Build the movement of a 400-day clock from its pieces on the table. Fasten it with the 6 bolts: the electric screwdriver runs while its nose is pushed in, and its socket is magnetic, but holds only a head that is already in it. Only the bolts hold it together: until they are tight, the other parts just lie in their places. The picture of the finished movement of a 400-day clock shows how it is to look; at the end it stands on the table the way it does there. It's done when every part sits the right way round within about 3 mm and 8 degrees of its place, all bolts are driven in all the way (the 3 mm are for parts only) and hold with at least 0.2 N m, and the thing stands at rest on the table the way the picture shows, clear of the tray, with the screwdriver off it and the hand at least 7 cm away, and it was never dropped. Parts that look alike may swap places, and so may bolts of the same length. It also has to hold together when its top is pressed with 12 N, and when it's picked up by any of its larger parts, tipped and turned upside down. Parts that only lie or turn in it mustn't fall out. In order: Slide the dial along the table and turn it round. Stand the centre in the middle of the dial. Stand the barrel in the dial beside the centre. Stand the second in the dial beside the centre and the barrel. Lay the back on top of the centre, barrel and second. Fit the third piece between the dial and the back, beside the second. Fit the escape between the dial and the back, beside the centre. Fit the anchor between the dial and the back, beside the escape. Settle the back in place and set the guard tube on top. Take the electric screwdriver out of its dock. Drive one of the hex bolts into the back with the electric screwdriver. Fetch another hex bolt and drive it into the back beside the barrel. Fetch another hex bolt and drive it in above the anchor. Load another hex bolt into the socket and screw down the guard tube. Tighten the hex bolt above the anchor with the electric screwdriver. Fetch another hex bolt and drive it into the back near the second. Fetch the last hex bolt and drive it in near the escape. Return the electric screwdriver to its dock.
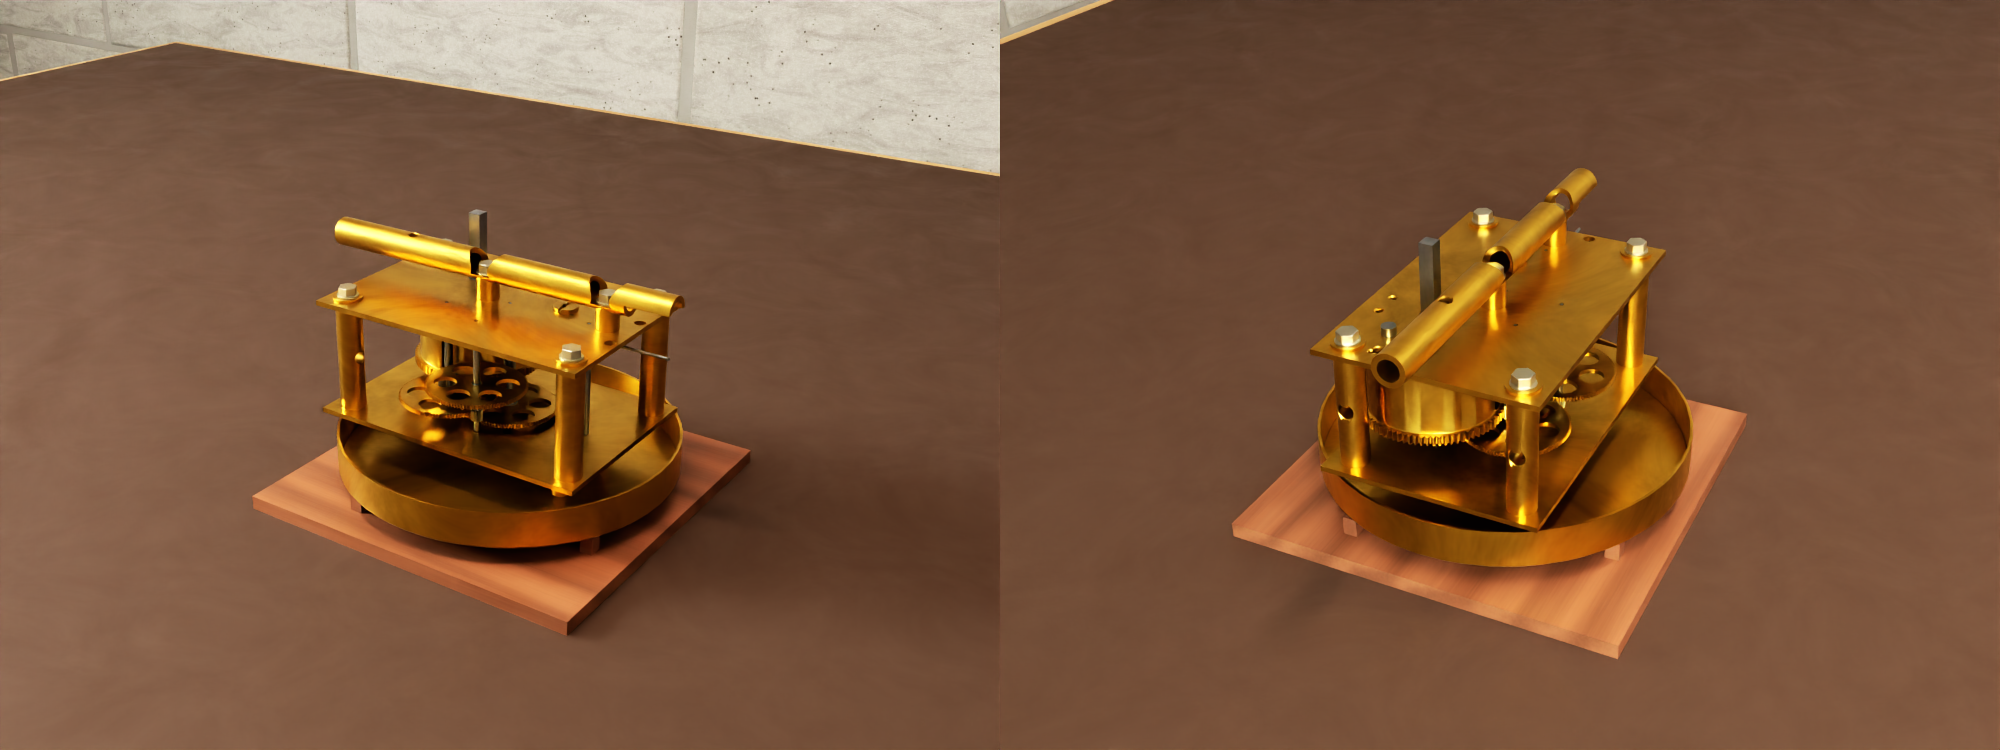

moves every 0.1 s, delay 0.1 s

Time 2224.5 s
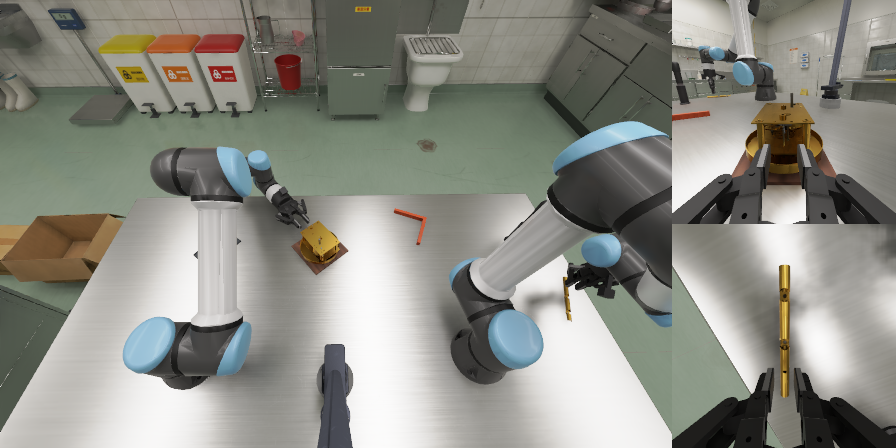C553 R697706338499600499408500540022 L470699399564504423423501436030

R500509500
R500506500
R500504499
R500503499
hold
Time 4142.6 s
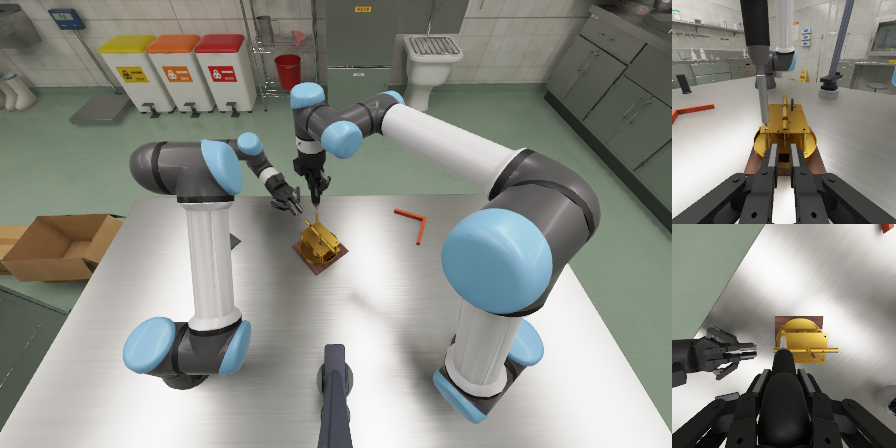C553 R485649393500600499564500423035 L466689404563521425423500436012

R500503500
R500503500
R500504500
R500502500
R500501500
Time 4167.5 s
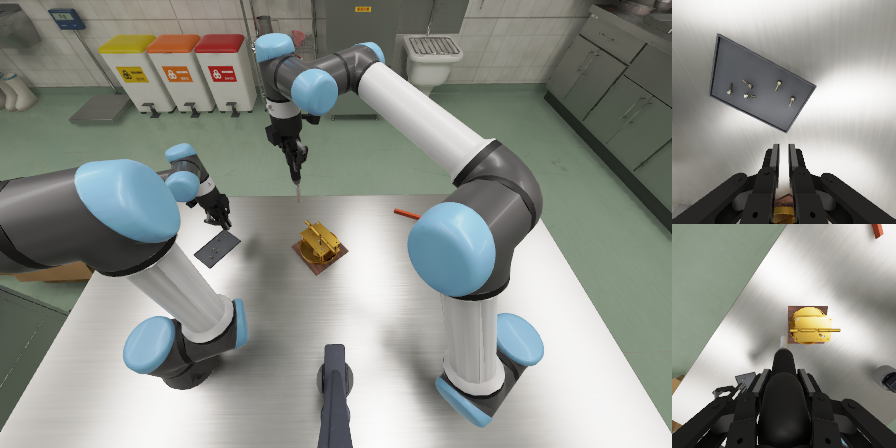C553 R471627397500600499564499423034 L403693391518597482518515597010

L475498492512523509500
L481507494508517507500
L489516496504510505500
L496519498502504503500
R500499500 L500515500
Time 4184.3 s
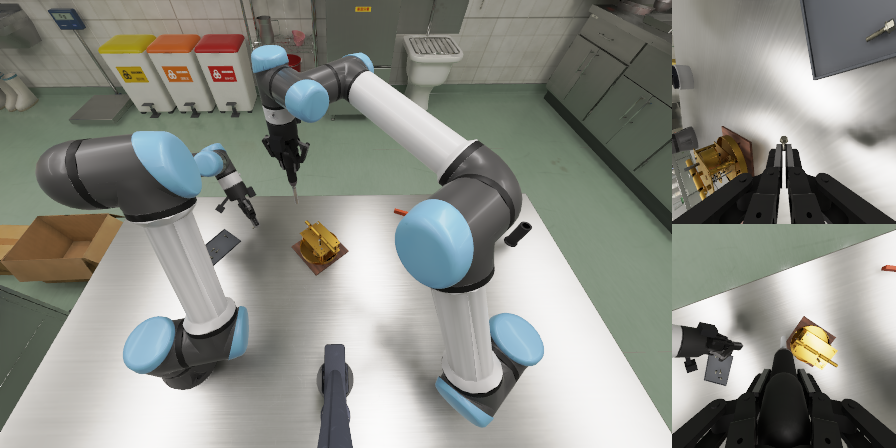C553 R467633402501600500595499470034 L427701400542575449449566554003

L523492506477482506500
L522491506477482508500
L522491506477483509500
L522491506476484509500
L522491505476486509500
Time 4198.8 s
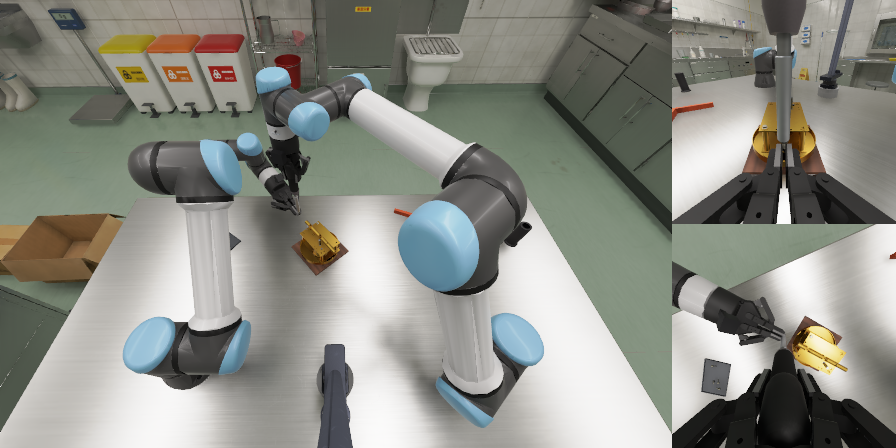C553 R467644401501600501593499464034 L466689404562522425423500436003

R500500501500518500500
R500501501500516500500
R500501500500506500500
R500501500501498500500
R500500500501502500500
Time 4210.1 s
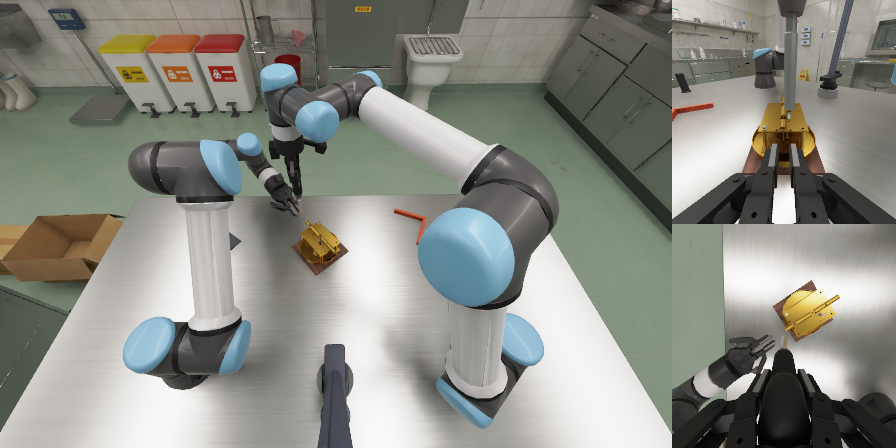C553 R472639392500600501512501401034 L466689404562522425423500436012

R520499465
R520498465
R518498467
R518498468
R518499468
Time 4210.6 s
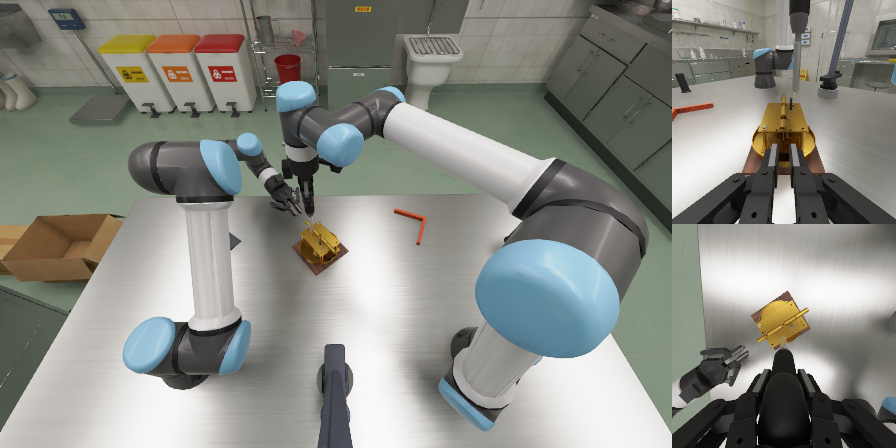C553 R483639373500600501512501401034 L466689404562521425423500436012

R515505475
R510513484
R505516492
R501514497
R500509500
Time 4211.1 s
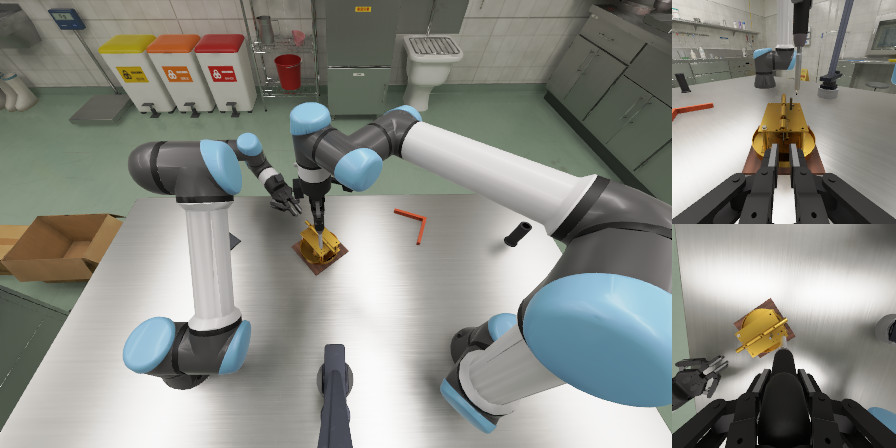C553 R489643362500600500512500401034 L466689404562522425423500436012

R500503501
hold
hold
hold
hold
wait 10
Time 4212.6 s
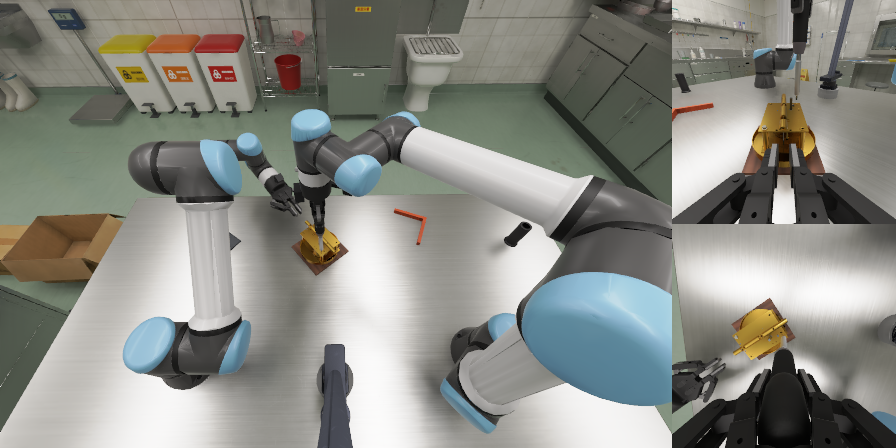C553 R489646362500600500512500401034 L466689404562522425423500436012

hold
hold
hold
hold
hold
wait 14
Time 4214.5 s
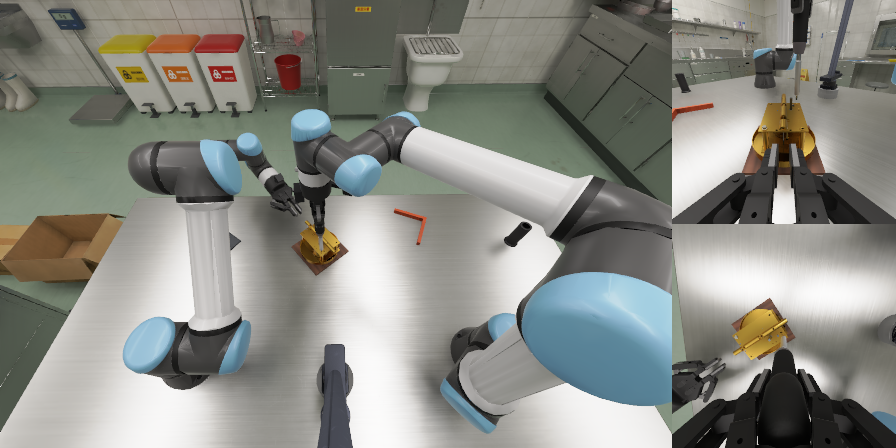C553 R489646362500600500512500401034 L466689404562522425423500436012

hold
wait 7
R500502500
R501506501499500501500
R501507501
hold
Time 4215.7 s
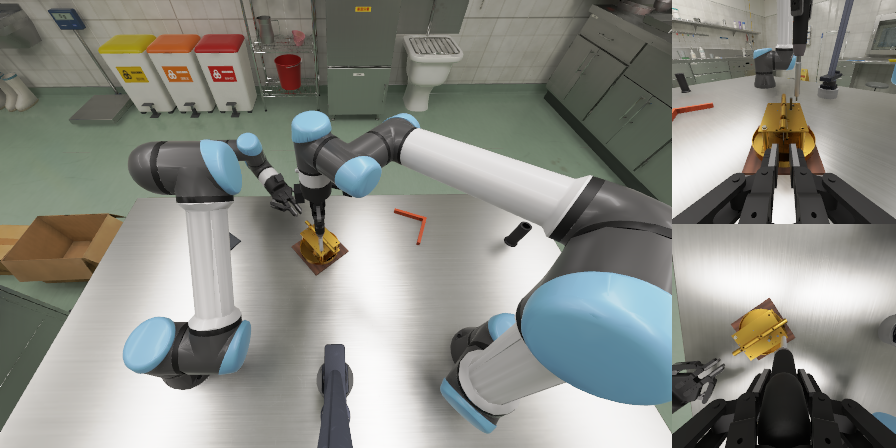C553 R489648362500600500512500401034 L466689404562522425423500436012

hold
hold
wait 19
R500500500
R500501500
R500502501
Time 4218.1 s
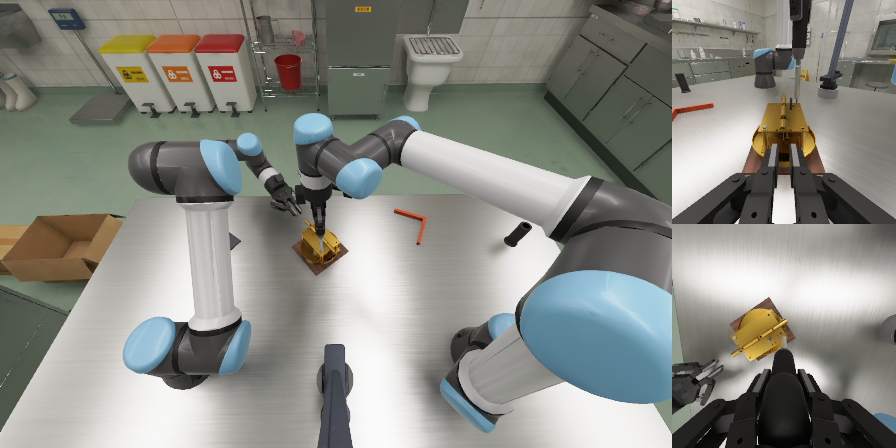C553 R490649362499600499512499401034 L466689404562522425423500436012

R501502501
R501502500
R500502499
R500503499
R500503500
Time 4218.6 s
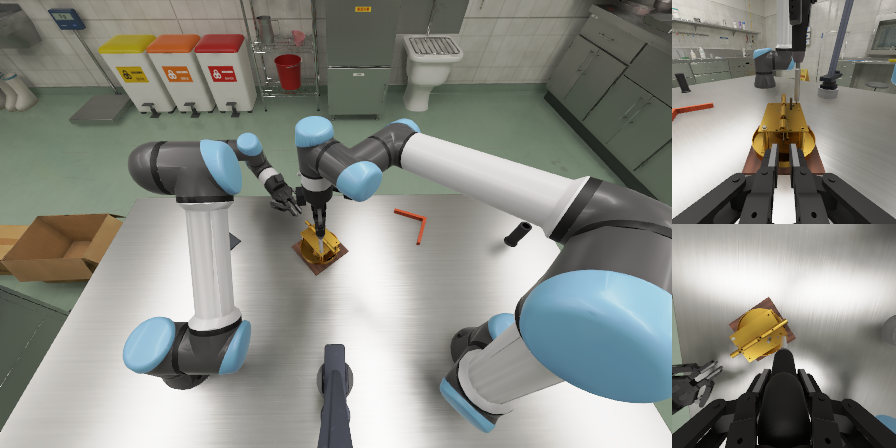C553 R490650362499600499512500401034 L466689404562522425423500436012

R500501500
R500501500
hold
hold
hold
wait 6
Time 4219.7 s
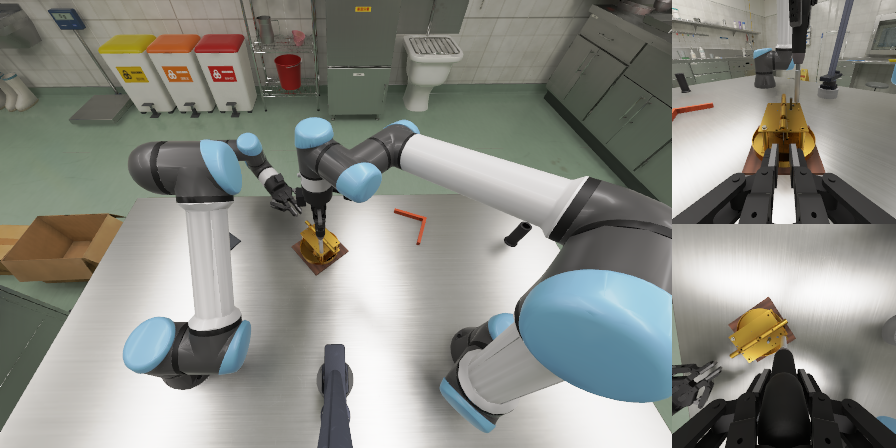C553 R490651362499600499512500401034 L466689404562522425423500436012

hold
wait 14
R500502500
R500503500
R500503500
R500503500
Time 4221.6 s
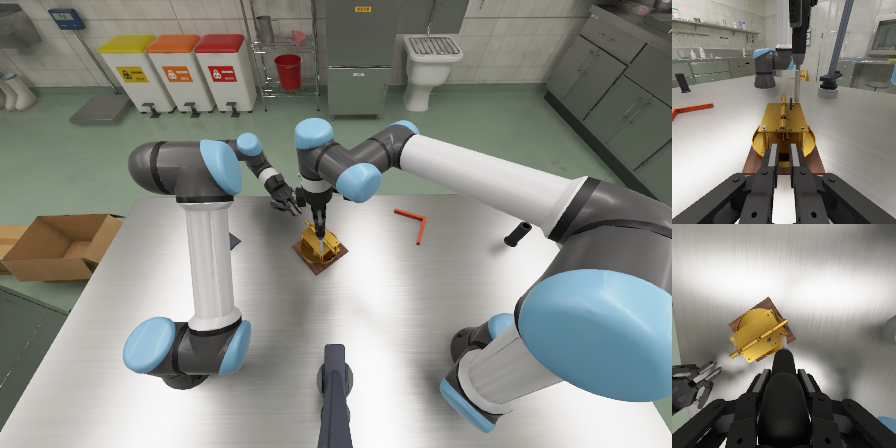C553 R490651362499600499512500401034 L466689404562522425423500436012

hold
R500503500
R500504500
hold
hold
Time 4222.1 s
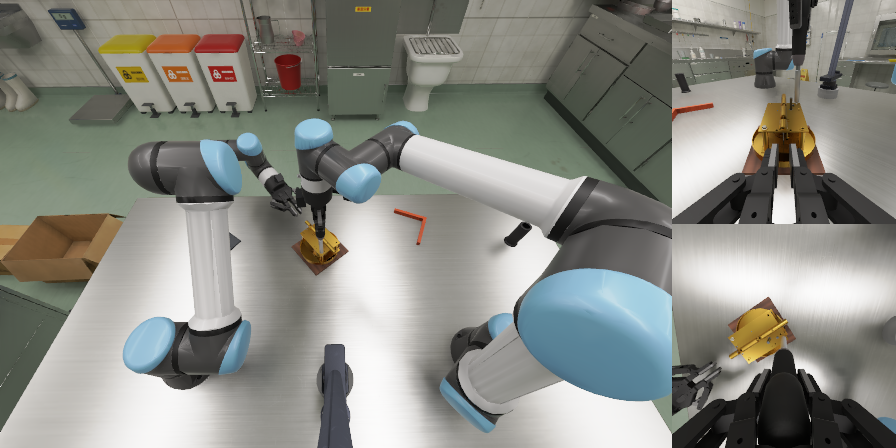C553 R489652362499600499512499401034 L466689404562522425423500436012

hold
hold
R501504499
hold
hold
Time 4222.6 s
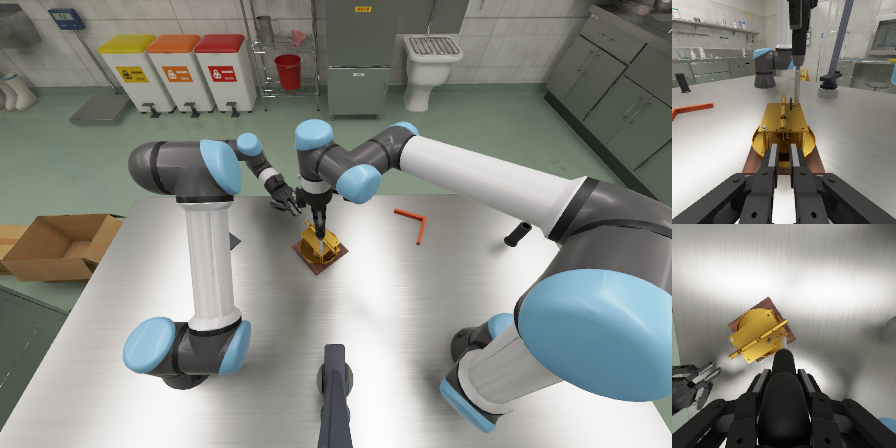C553 R490652362499600500512500401034 L466689404562522425423500436012

hold
R500504500
hold
hold
hold
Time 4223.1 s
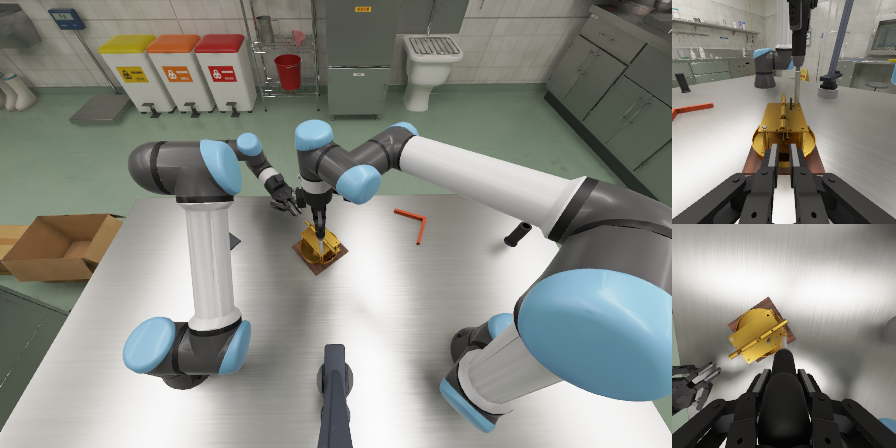C553 R490652362499600499512500401034 L466689404562522425423500436012

R500504500
hold
hold
hold
hold
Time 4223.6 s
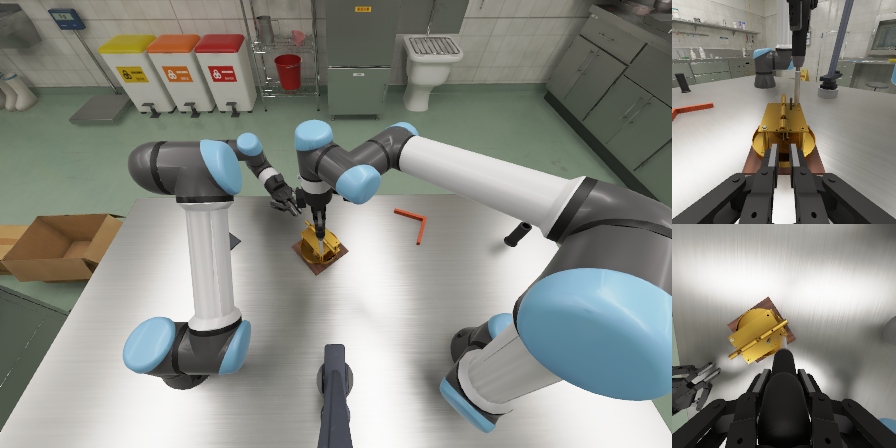C553 R489653362499600499512499401034 L466689404562522425423500436012

R501504500
hold
hold
hold
R500504499
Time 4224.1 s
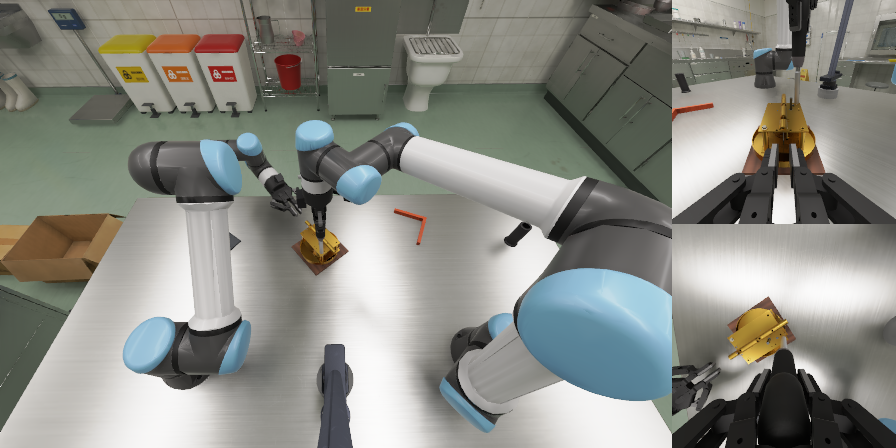C553 R490653362499600499512499401034 L466689404562522425423500436012

hold
hold
R500504500
hold
hold
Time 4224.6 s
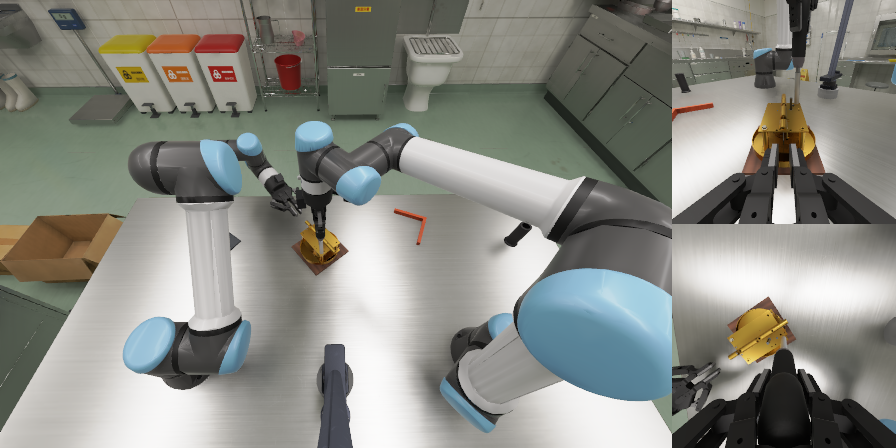C553 R489653362499600499512500401034 L466689404562522425423500436012

hold
R501504500
hold
hold
hold
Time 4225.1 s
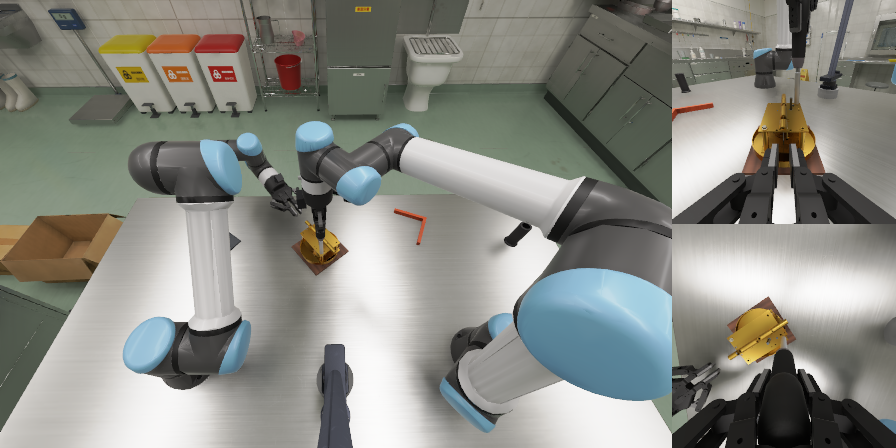C553 R490653362499600499512500401034 L466689404562522425423500436012

hold
hold
hold
hold
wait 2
R500504500
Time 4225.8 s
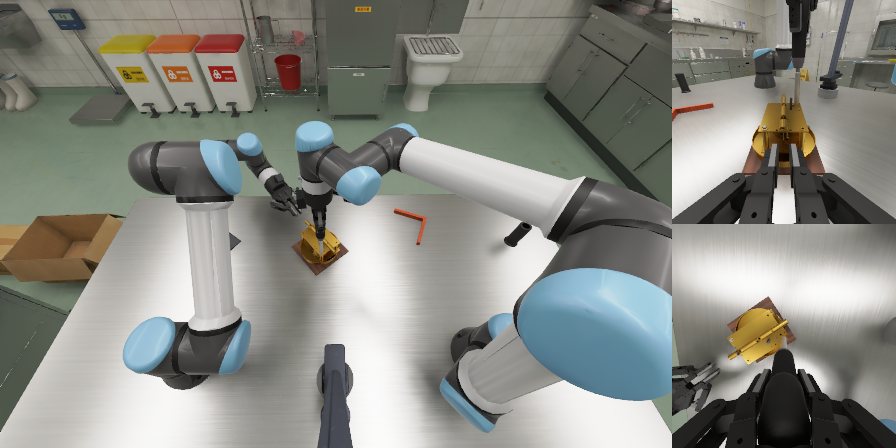C553 R490653362499600499512499401034 L466689404562522425423500436012

hold
hold
hold
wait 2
R501505499
hold
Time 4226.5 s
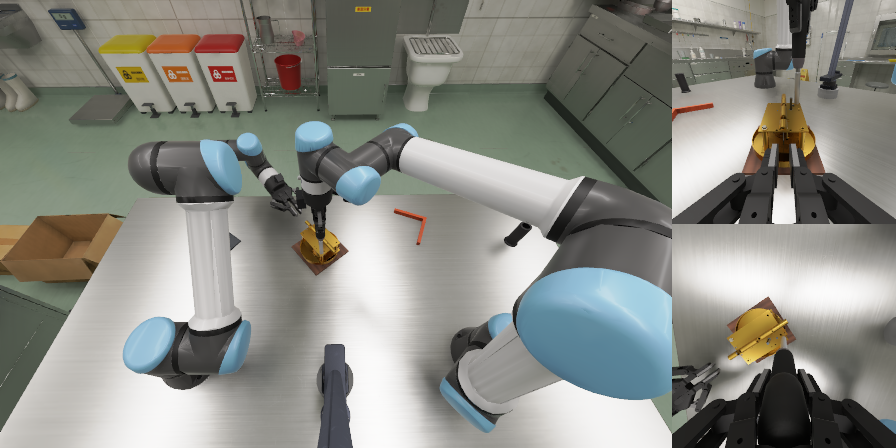C553 R489653362499600499512499401034 L466689404562522425423500436012

R500504500
R500504500
hold
hold
hold
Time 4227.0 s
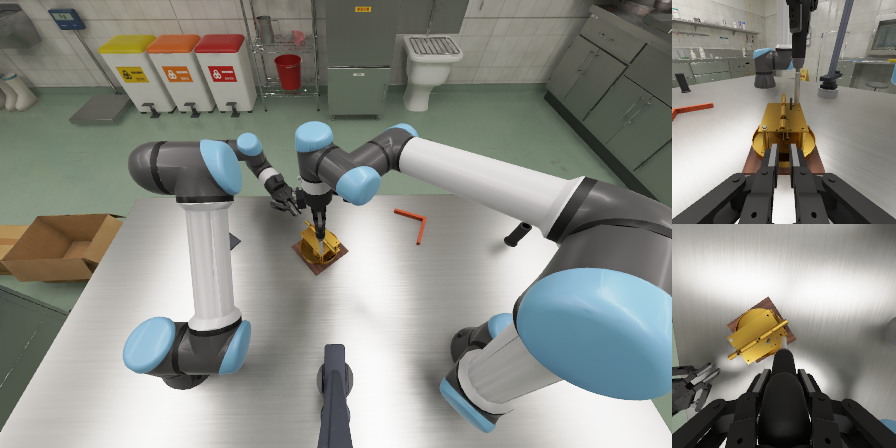C553 R489653362499600499512500401034 L466689404562522425423500436012

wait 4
R500502500
R500499500
R500497500
R500497500
R500496500
R500494500
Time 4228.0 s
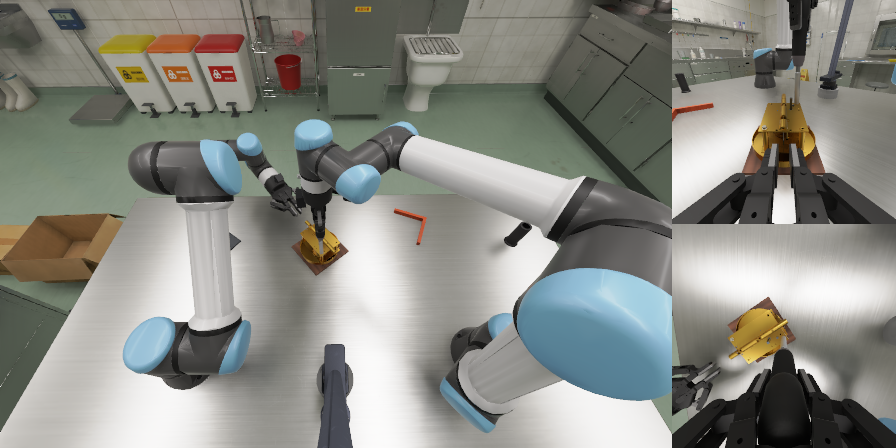C553 R489652362499600499512499401034 L466689404562522425423500436012

hold
R500497500
hold
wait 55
R500496500 L498500500503501498503
R500485499 L491501497512504493500
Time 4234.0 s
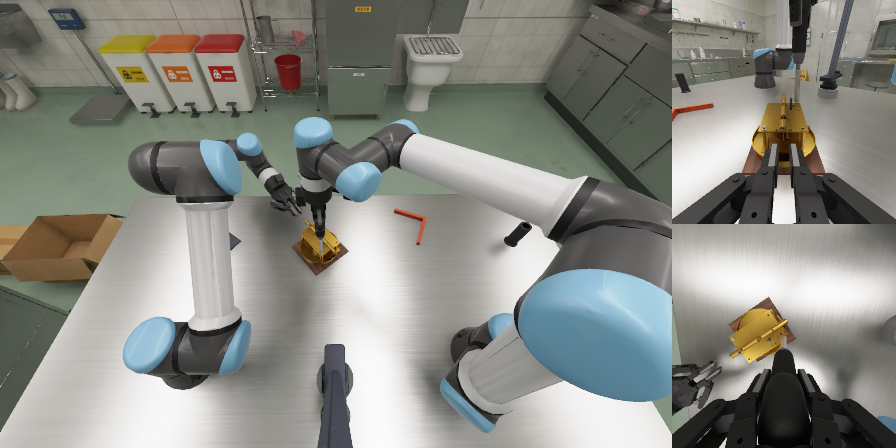C553 R489651362499600499512499401034 L466689404562522425423500436012

R498475503 L484503495520507489500
R491471517 L482503495523509487496
R484473531 L481503495524510487500
R479476539 L480503495524511487500
R476478542 L480503495524511488500
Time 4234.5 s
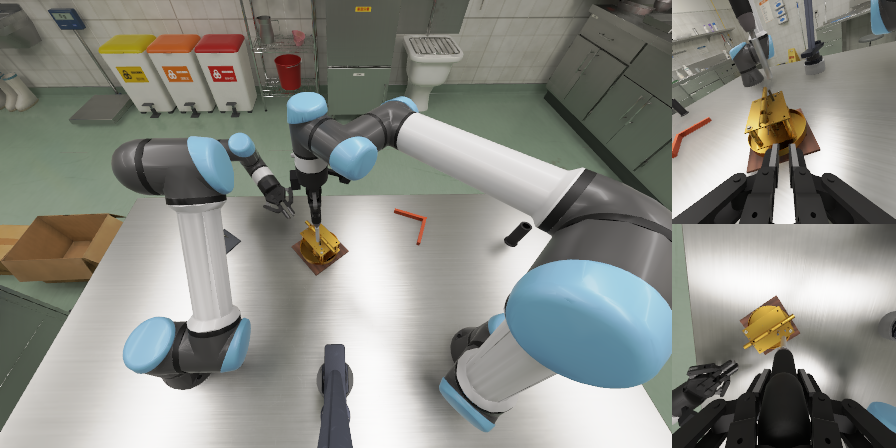C553 R486639369499600500512500401034 L458690401558535427419535452010

R476481543 L480504496524512488500
R478483539501500500500 L479503497524513489500
R482486533 L479504496523514490500
R486488526 L480504496523515490500
R491491519 L480504496523515491500
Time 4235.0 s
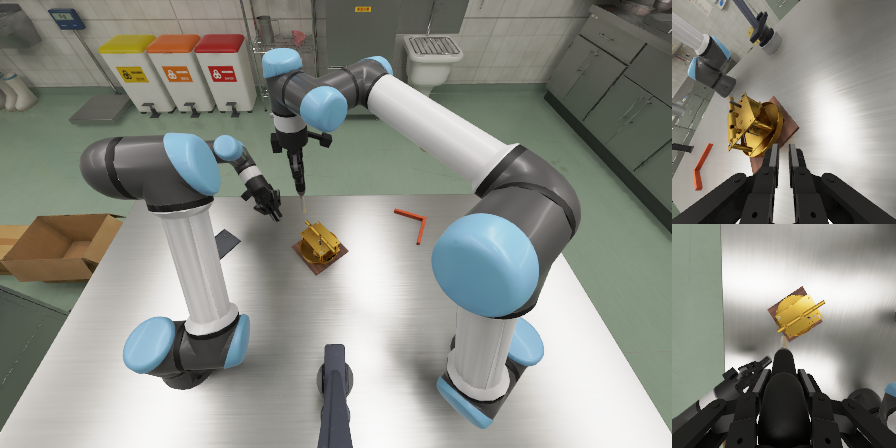C553 R474629390500600500512500401034 L447692399552553433425566494011

R494493513 L479503497523516492500
R497496506 L478503498522517493500
L478503498522518493500
L478502497522518494500
R500499500 L478501497521519495500
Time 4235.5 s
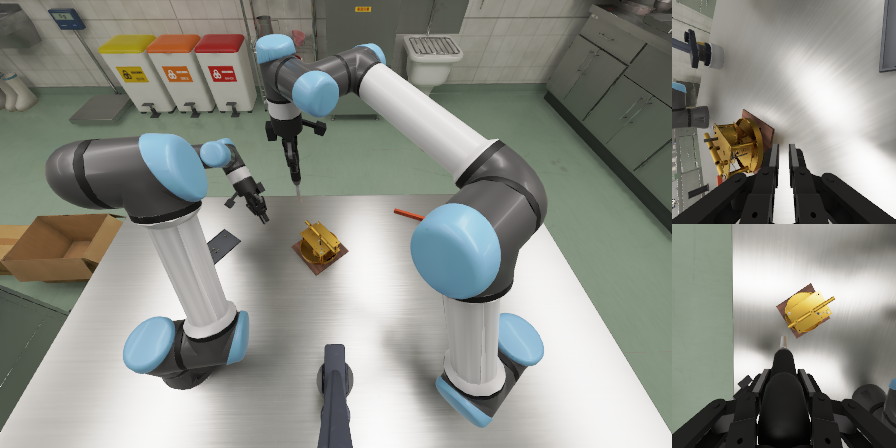C553 R471627396500600500512500401034 L436694398545569443441571539011

L477501497521520496500
L477502497521521497500
L478501497520521498500
L478500497519522499500
L477498497519523500500
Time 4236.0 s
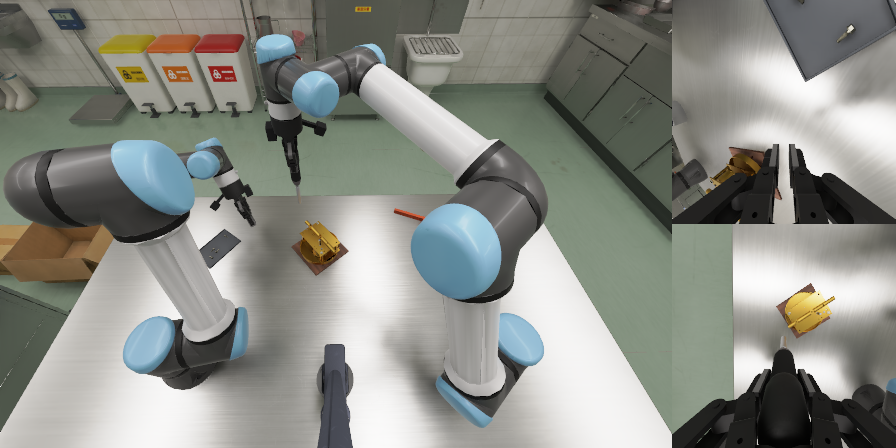C553 R471627396500600500512500401034 L423695396533586461474548583011

L476498497518523501500
L476497497517523503500
L476497496517523504500
L476497495516524505500
L475497494514524506500
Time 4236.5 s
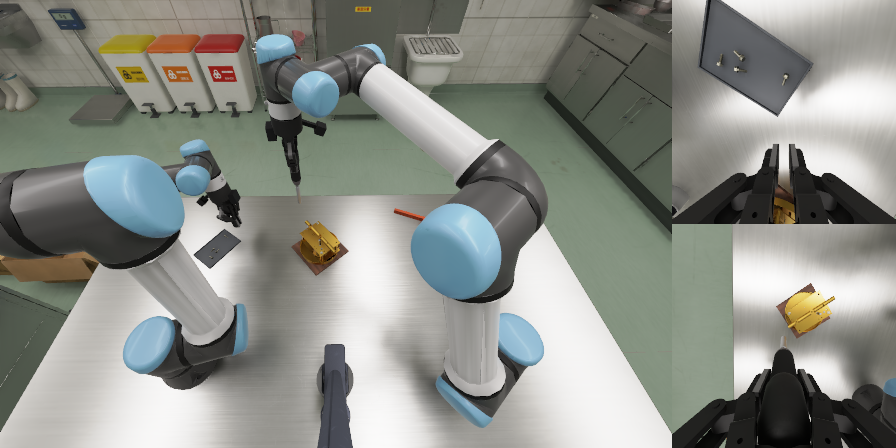C553 R471627396500600500512500401034 L410694395518596481514517598011

L475495494513524508500
L478498494512523508500
L484509495508516507500
L490518497505509505500
L496519499
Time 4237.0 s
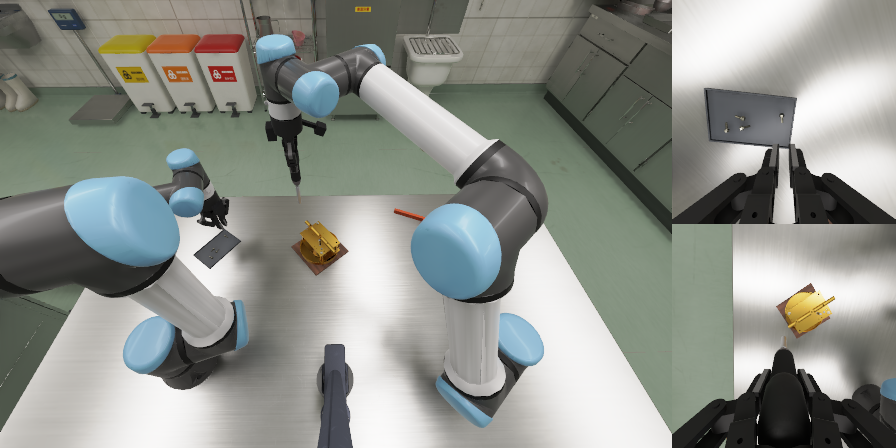C553 R471627396500600500512500401034 L398694392502600499551500586011

L500514500
L501507500
hold
hold
L500500500
hold
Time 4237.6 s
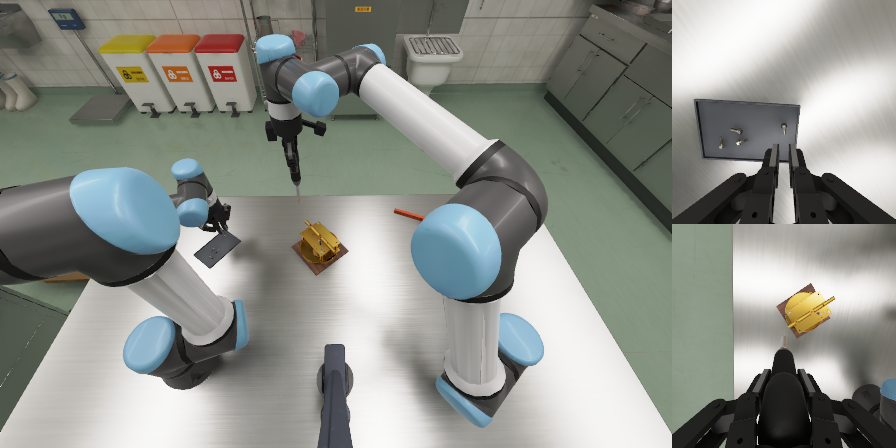C553 R471627396500600500512500401034 L397700391500600500554499584011

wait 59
L500502500
L501509500
L502516499500501501500
L502519499
L501518499
L500514500
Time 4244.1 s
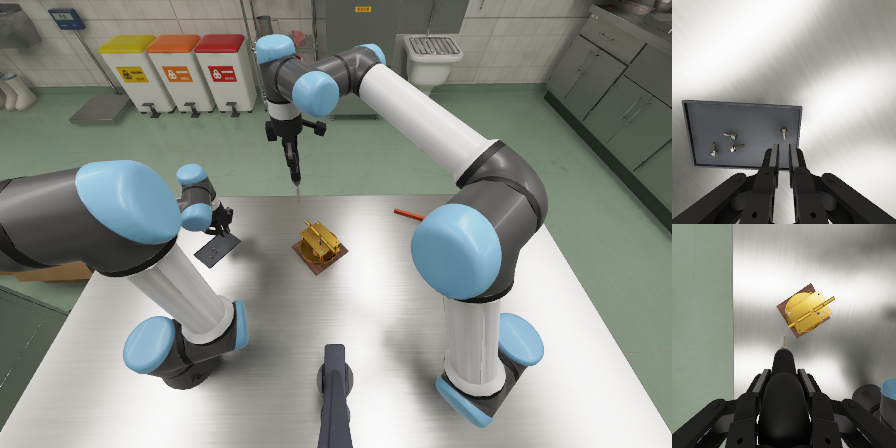C553 R471627396500600500512500401034 L397705391499600500554500584011

L500511500
L500507500
L500505500
hold
L500502500
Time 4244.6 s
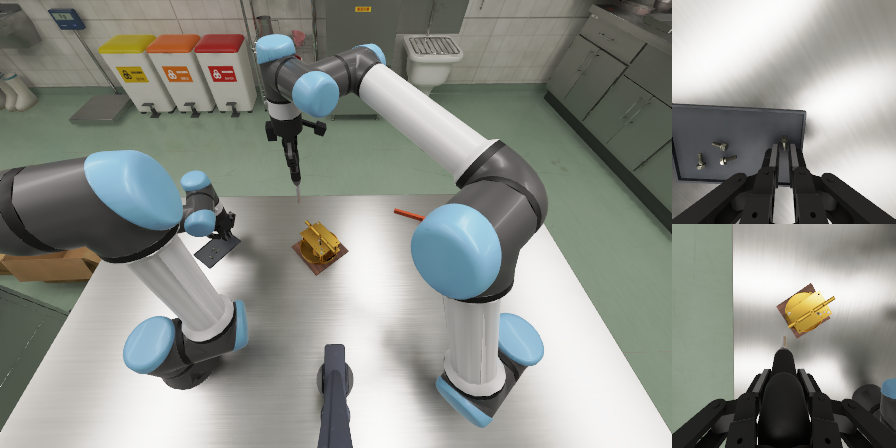C553 R471627396500600500512500401034 L397711391499600500555500584010

hold
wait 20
L500501500500500500495
L500501500500500500495
L500501500500500500495
hold
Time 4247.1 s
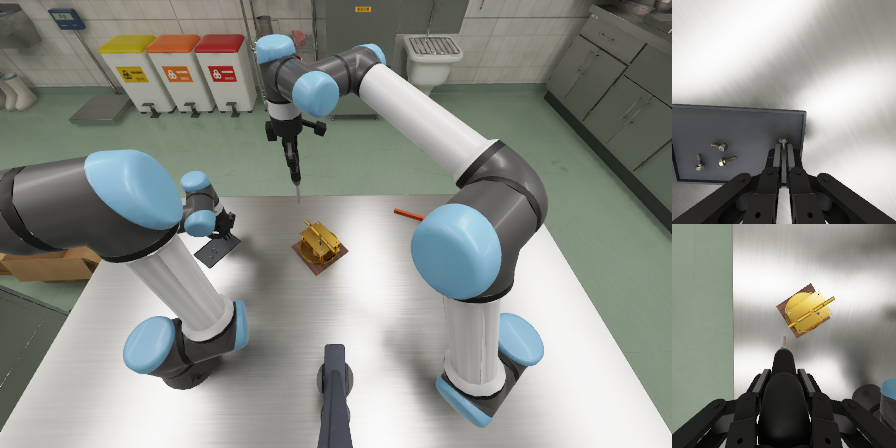C553 R471627396500600500512500401034 L397711391500600500555500584003

hold
hold
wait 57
R498503503 L500493500
R495507506 L500482500500499500500
R494511508 L506482503497493498500
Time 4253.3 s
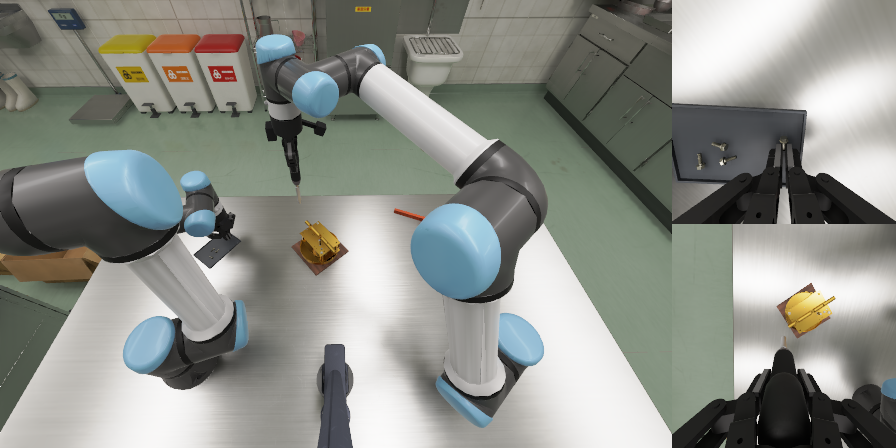C553 R471627397500600500512500401034 L397710391500600500555500584003

R494511508 L515491506492484494500
R495510508 L521499509488477492500
R496507506 L522502509486475492500
R498504504 L522502508485476493500
L522501507485476495500
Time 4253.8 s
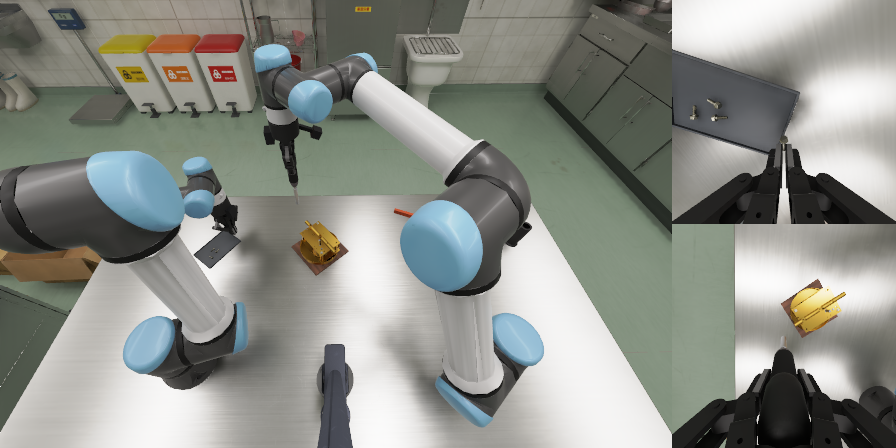C553 R468633400500600500512500401034 L404706394509599489532507595003

L522500506484476497500
L522500506483476497500
L522499506482477498500
L521497506481477499500
L521496505481478501500
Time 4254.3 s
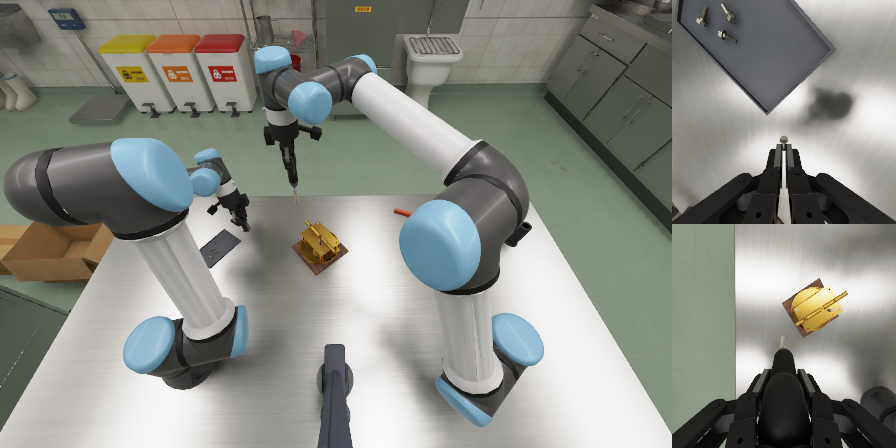C553 R468634401500600500512500401034 L417706398527590466486538591003

L522495504481478502500
L521495504480479503500
L521494505479479504500
L521493505479480505500
L521492505478481506500
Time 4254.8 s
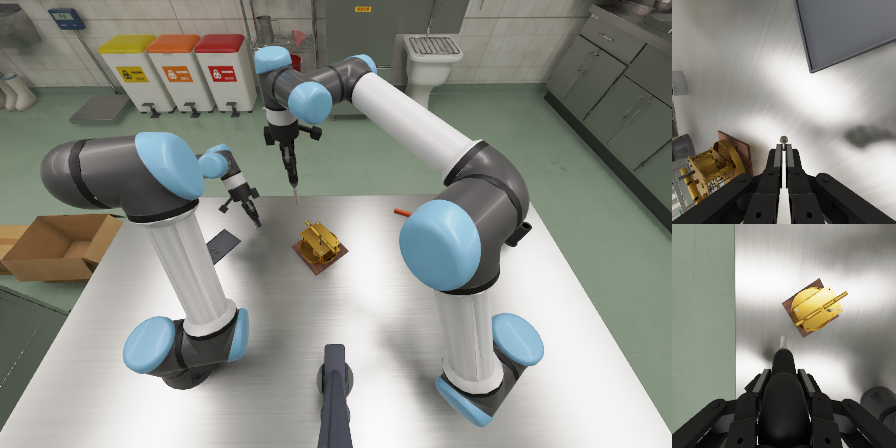C553 R468634401500600500512500401034 L429703400539577449451564559003

L520492505478482507500
L520492505478483507500
L521492505478484508500
L520492505477484509500
L519491505477485509500
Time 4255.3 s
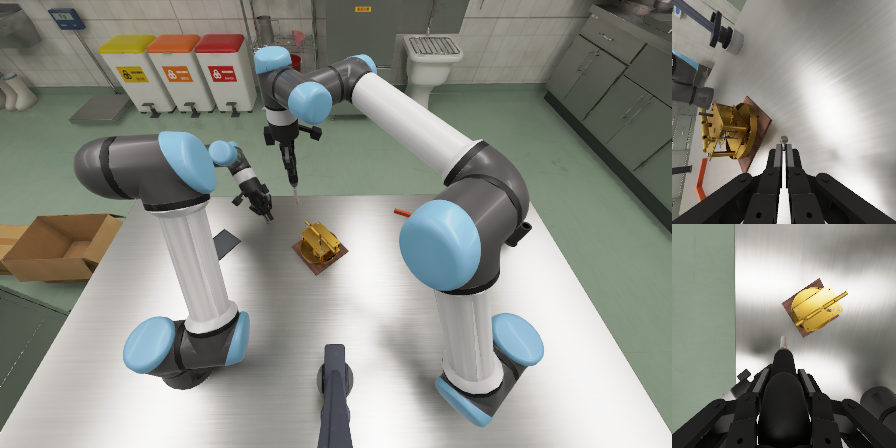C553 R468634401500600500512500401034 L440699403548560436429569511003

L519490505477486510500
L519490506476486511500
L517491507476487511500
L518491507476488511500
L519490506476489512500
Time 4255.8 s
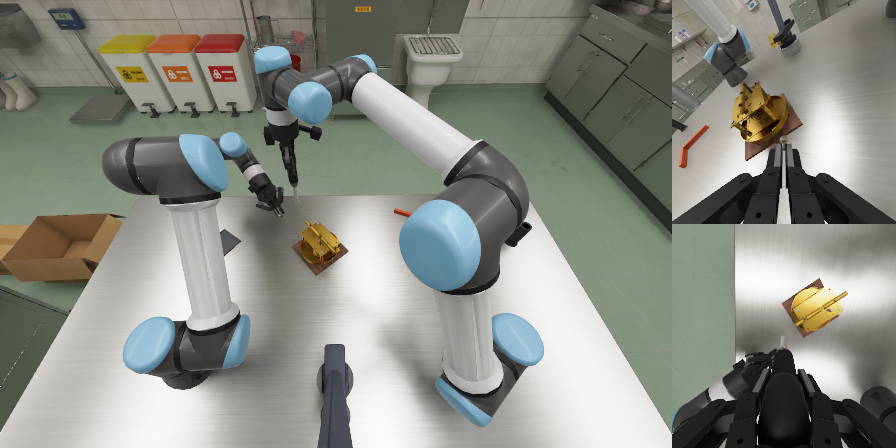C553 R468634401500600500512500401034 L450693406556541428419547465003

L519490506476490513500
L518490508476490513500
L518493503480493510500
L519497494485495507500
L517501489492497504500
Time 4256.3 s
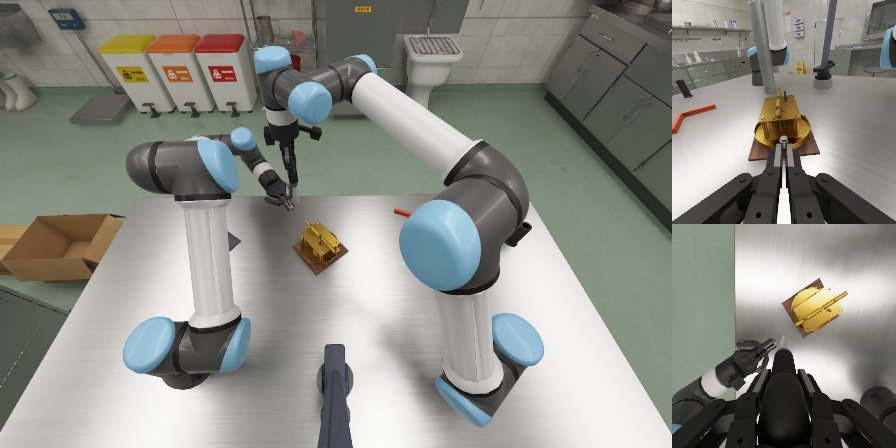C553 R468634401500600500512500401034 L459689409561525425421510439003

L511503489
L506502493
hold
hold
L500500500
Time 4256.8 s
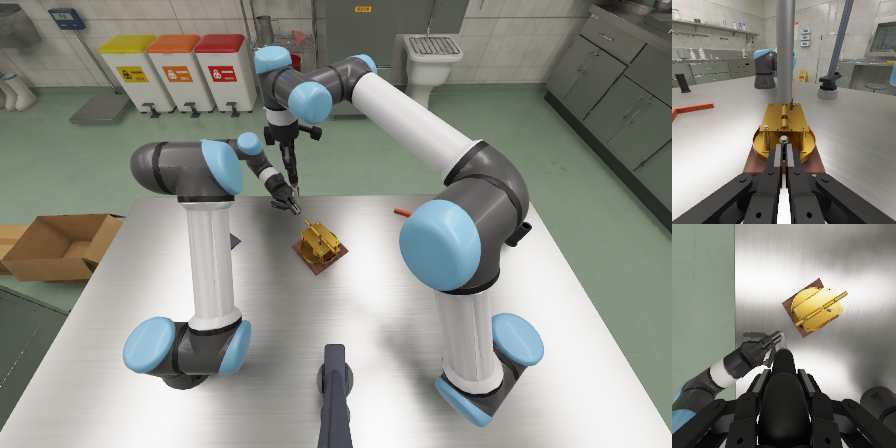C553 R468634401500600500512500401034 L466689404562521424423500436003

hold
hold
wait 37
R499505501
R498512502
R499515502
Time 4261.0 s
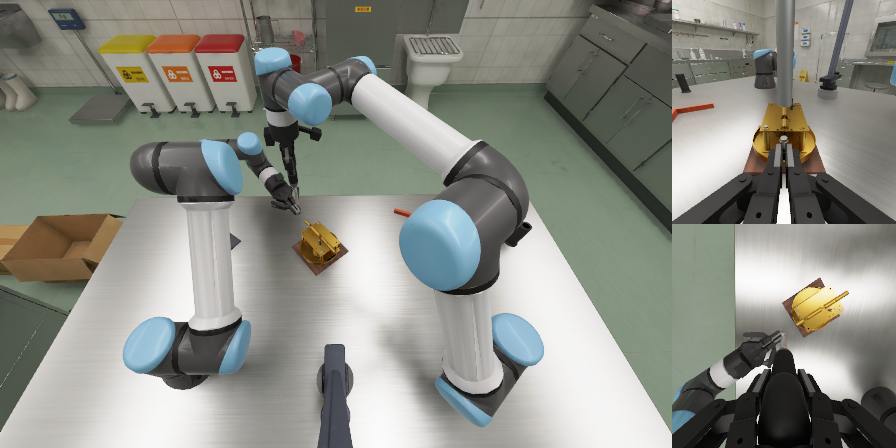C553 R468635401500600500512500401034 L466689404562521425423500436003

R500512502
R500508502
R500507501
R500505500
R500503500
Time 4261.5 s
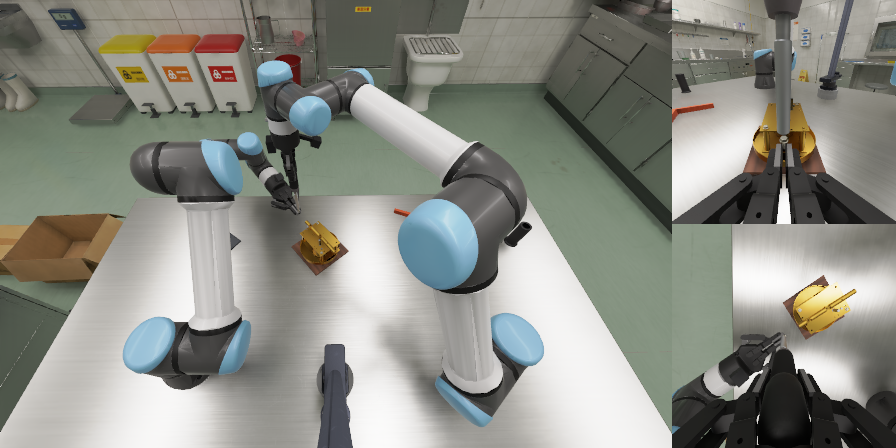C553 R467641402500600500512500401034 L466689404562521425423500436003

hold
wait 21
R500500500
R500501500
R500502501
hold
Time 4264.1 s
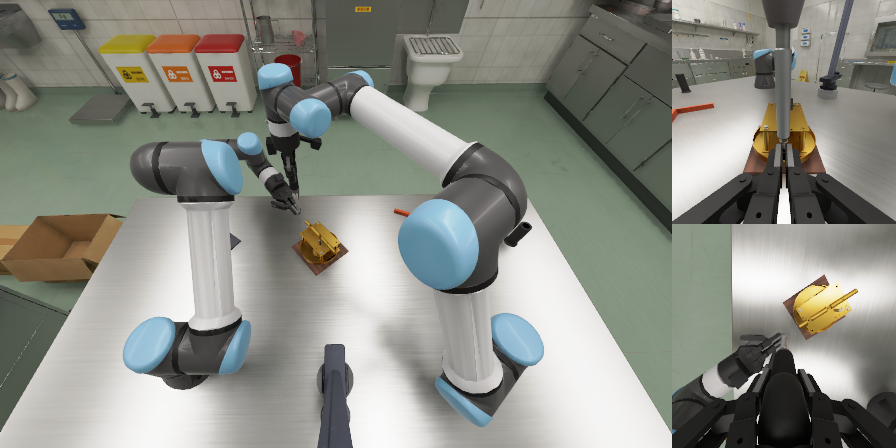C553 R467642402500600500512500401034 L466689404562521425423500436003

R500501500
R500501499
R500502499
hold
R500502500
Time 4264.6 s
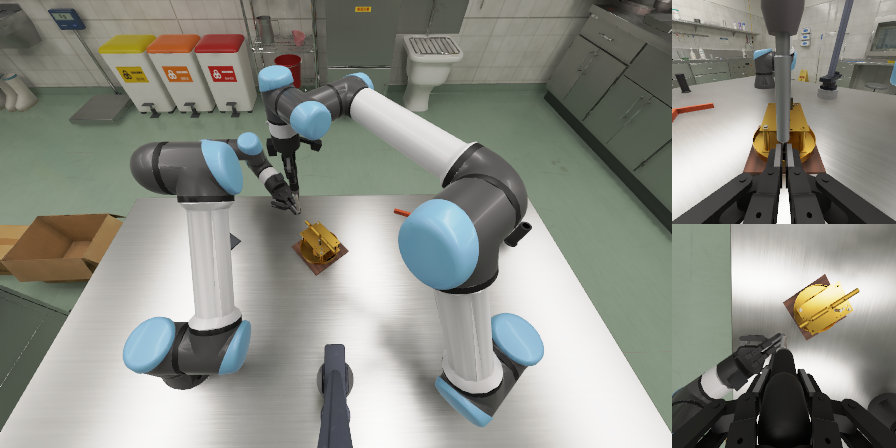C553 R467643402500600500512500401034 L466689404562521425423500436003

hold
hold
hold
hold
hold
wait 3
